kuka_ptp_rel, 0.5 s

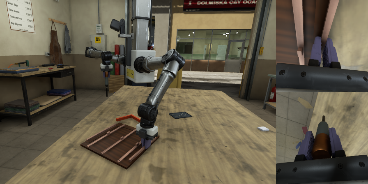R joints 103 12 -89 127 107 -96 24, 301 -11 1022, 0 -21 -98, -100 0 0, 30. L joints 16 103 -67 85 114 -43 10, 234 727 784, 0 0 -100, -57 82 0, 8. Torso joints 271. Base. Camera 528 1366 1235, -35 -90 -25, -94 35 2

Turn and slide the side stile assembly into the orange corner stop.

R: PTP_REL {A1 0.01, A2 0.07, A3 0.00, A4 0.05, A5 0.01, A6 -0.02, A7 -0.02}
R: GRIP(0.2)
L: PTP_REL {A1 -3.69, A2 4.51, A3 -2.28, A4 9.60, A5 -1.32, A6 7.80, A7 21.91}
L: GRIP(0.0)
